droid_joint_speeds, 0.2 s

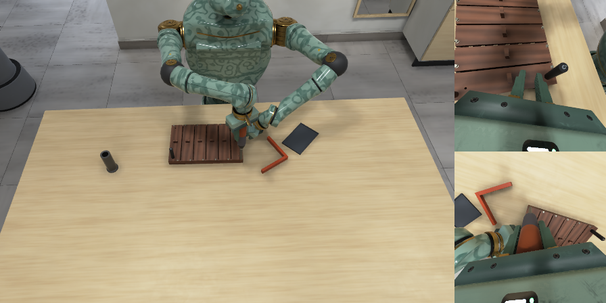R joints 117 -1 -89 61 -121 118 -7, 580 38 185, 0 0 -100, 50 -86 0, 34. L joints 121 31 -129 108 -43 36 -88, 449 32 41, -23 -64 -73, -94 34 0, 20. Torso joints 184. Base. Camera 1361 -21 1190, -58 0 -82, 2 100 -1

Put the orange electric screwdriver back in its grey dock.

[0.04, -0.01, -0.01, -0.06, 0.02, 0.03, -0.06, 1.00, -0.06, 0.00, 0.00, -0.04, -0.01, 0.00, -0.04, 0.82, 0.000, 0.000, 0.000, 0.00]
